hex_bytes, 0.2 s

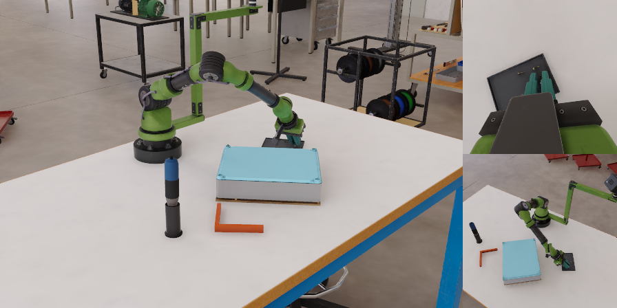R 234 775 1961, 29 77 57, 90 0 -45, 11. Camera 803, 0 39 92, 100 0 0

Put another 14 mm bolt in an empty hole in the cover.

7E77FC830800800800E20
